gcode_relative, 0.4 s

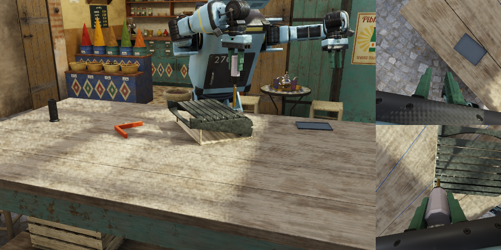R 635 -196 296, 0 0 -100, -92 -40 0, 34. L 486 371 254, 26 0 -96, 0 -100 0, 26. Base. Camera 1850 -704 498, -92 24 -32, 25 97 -1

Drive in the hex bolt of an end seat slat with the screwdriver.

T1 G91 G1 X5.7 Y2.5 Z-12.6 A0.0 B0.0 C0.0 S0.0
